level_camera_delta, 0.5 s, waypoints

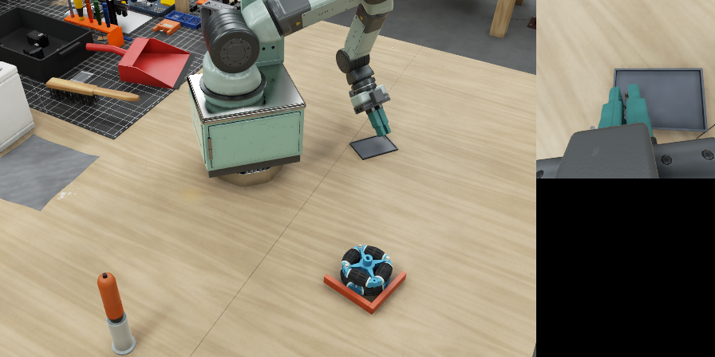R 326 1043 1380, 39 71 -59, -83 1 -55, 8. Camera 1082, 0 66 75, 100 0 0

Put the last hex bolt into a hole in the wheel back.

R503449319552512509497
